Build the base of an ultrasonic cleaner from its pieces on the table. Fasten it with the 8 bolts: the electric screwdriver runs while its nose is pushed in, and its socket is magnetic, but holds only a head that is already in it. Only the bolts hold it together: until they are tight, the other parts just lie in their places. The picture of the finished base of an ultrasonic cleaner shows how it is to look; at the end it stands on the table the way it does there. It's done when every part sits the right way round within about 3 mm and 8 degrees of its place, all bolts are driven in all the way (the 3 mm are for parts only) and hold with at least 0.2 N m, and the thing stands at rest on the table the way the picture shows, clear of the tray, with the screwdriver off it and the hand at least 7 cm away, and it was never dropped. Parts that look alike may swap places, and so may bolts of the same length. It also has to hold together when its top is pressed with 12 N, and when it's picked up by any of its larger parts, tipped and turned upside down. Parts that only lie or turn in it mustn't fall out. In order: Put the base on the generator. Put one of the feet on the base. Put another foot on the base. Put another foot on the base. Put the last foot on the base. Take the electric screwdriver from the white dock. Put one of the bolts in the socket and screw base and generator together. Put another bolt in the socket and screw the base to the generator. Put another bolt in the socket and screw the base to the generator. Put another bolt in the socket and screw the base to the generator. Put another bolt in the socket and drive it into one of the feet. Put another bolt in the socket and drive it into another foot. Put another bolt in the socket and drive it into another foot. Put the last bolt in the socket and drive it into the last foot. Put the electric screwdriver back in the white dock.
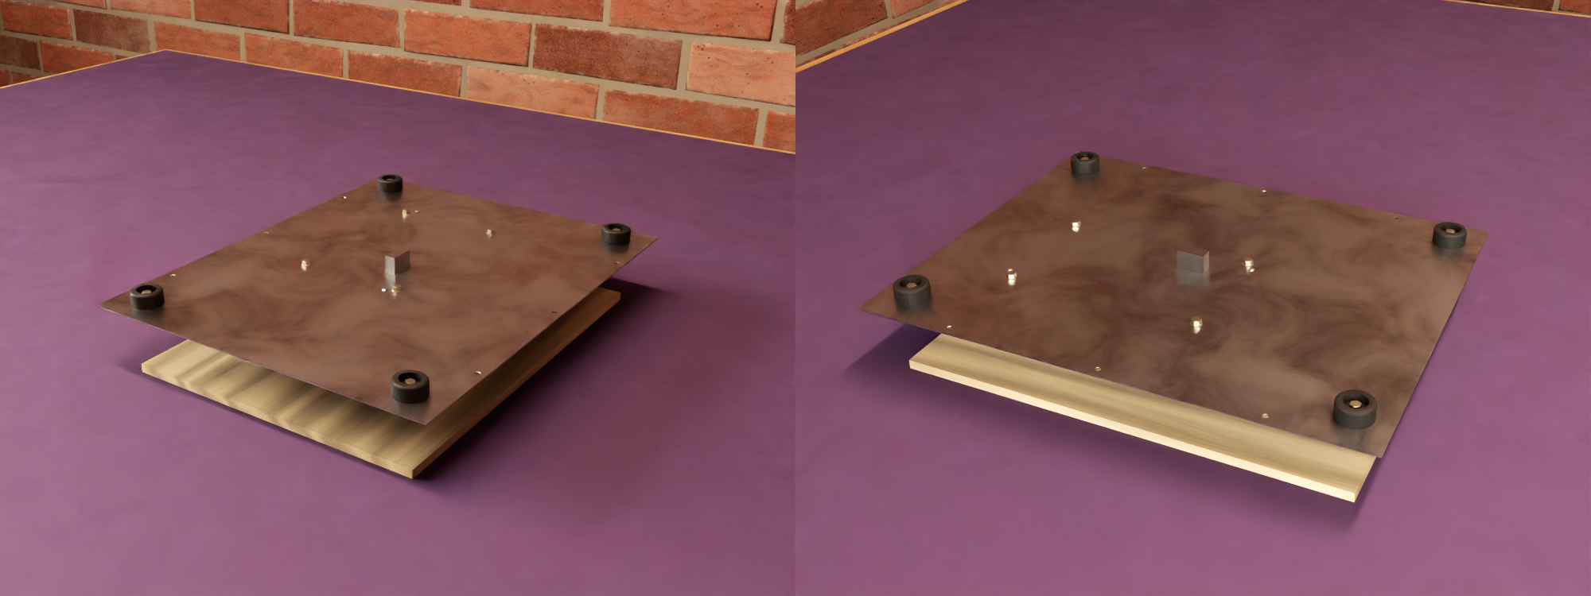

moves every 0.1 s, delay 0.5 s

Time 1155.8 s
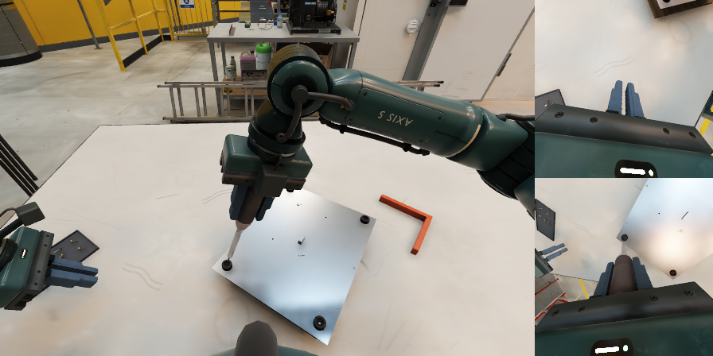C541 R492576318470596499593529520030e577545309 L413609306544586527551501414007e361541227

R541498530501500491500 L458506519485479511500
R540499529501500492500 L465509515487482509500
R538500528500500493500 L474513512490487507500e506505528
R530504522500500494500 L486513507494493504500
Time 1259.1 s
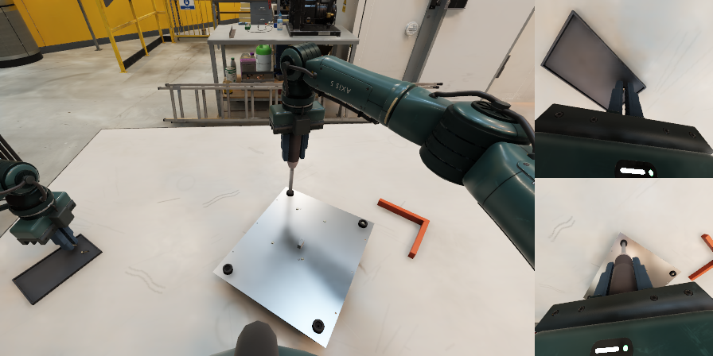C541 R512589373498600500598502521030e557542313 L375630339500600498499502600006e369557263

hold
L500500500
hold
hold
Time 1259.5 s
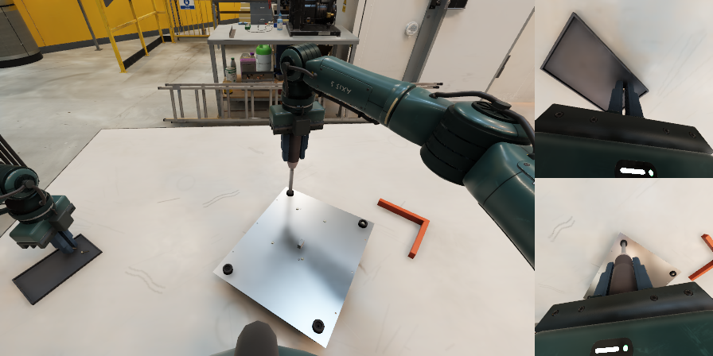C541 R512589373498600501598502521030e557542313 L375631338500600498499502600006e369558263

hold
R500505500
hold
L500497500
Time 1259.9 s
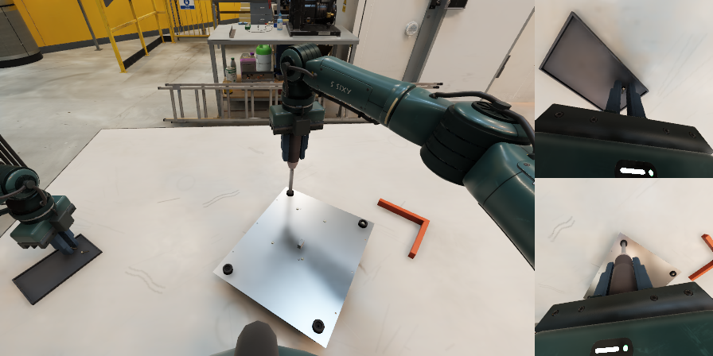C541 R512589373498600501598502520030e557542313 L375632338500600498499502600011e369558263

L500492500500500500503
L504486500
L507483501500500500496
L508484501
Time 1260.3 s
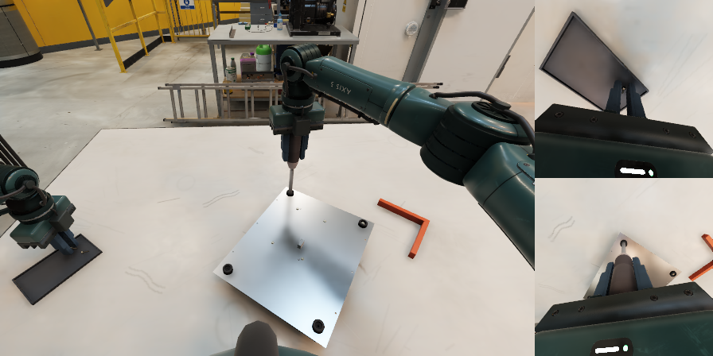C541 R512590373498600501598502521030e557542313 L375632338500600498499502600011e369558263

L507488501
L504494500
hold
hold
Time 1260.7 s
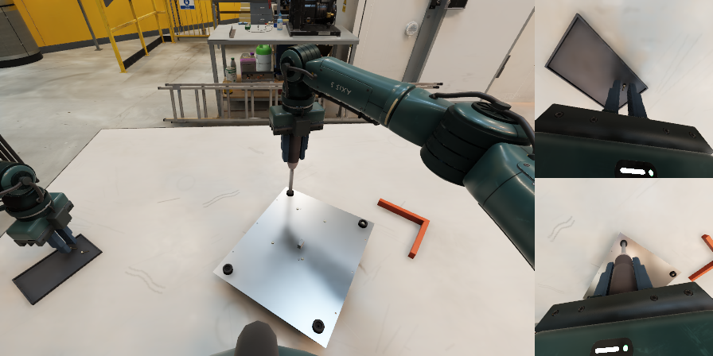C541 R512590373498600501598502521030e557542313 L376627338500600498499502600014e368556263

hold
hold
hold
hold
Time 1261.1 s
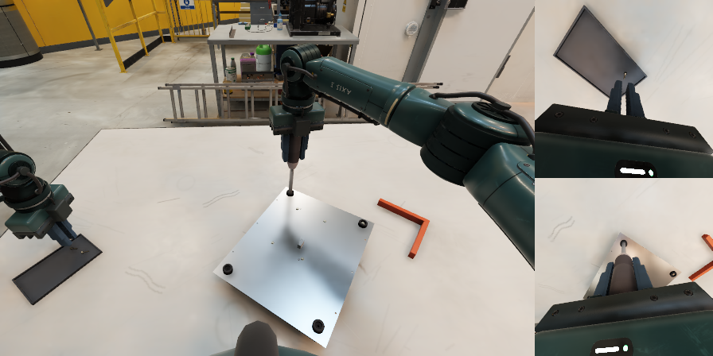C541 R512590373498600501598502521030e557542313 L379623338500600498499502600009e368555262

hold
hold
hold
hold
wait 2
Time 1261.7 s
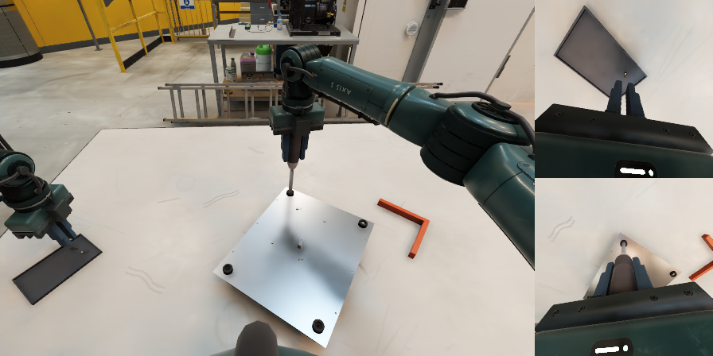C541 R512590373498600501598502521030e557542313 L379623338500600498499502600009e368555262

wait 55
L500501500
L501505501
L501509501
L500514501
L500517500500499499500
L501516500
L501512500500500500500
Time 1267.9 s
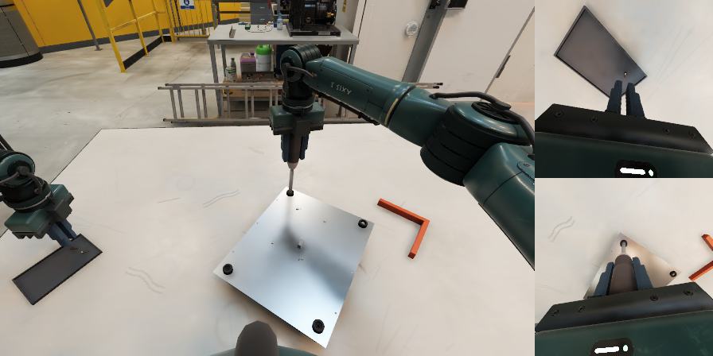C541 R512590373498600501598502520030e557542313 L379623338500600498499502600009e368555263

L500508501
L499505501
hold
R500505500
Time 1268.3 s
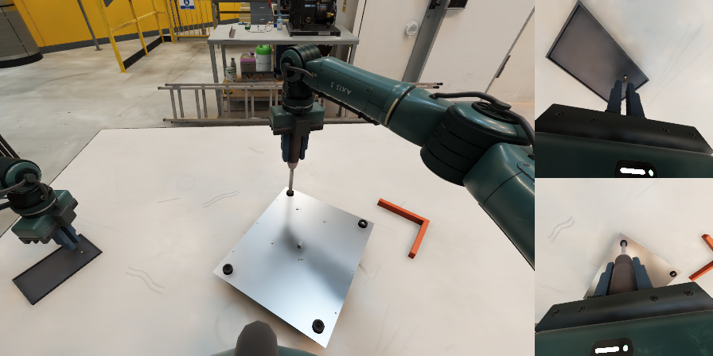C541 R512590373498600501598502520030e557542313 L379629338501600498499502600009e369558263

L500502500500500500491
hold
hold
L500502502500500500500
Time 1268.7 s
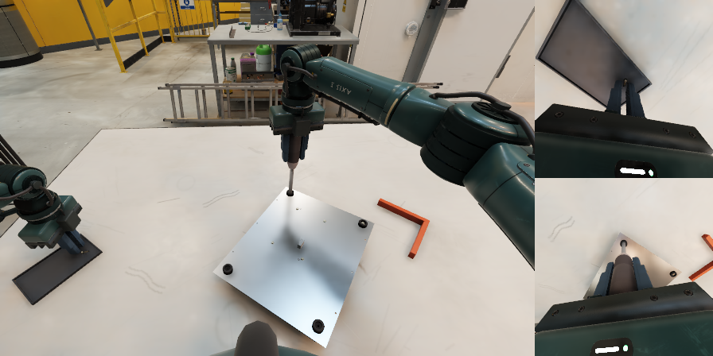C541 R512590373497600501598502521030e557542313 L379632339500600498499502600009e369558264

hold
L500502501
hold
hold
hold
